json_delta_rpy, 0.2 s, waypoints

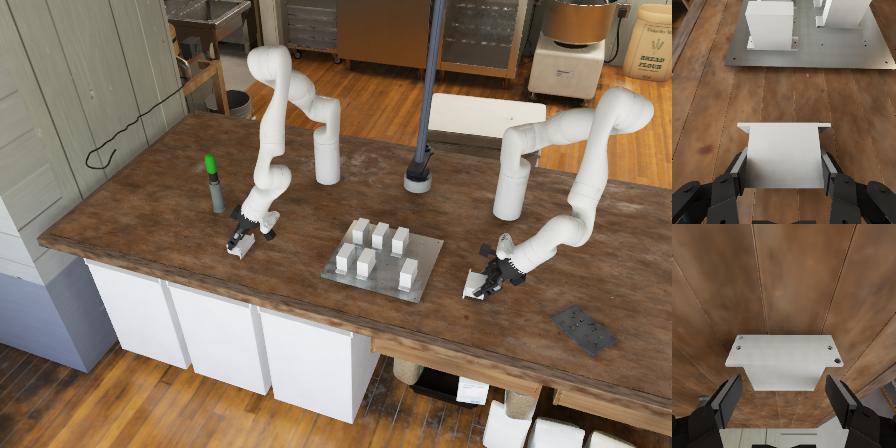R 529 -452 42, 0 -50 -87, 100 0 0, 85. L 479 309 42, 0 -60 -80, -100 0 0, 65. Camera 1689 368 1190, -72 -30 -62, -36 93 -3

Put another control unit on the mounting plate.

{"right": {"position": {"x": 0.8, "y": -2.4, "z": 25.3}, "rotation": {"roll": 1.2, "pitch": -0.9, "yaw": -2.5}}, "left": {"position": {"x": -10.5, "y": -19.2, "z": 27.3}, "rotation": {"roll": -0.2, "pitch": 3.0, "yaw": 3.9}, "grip": 0.65}}
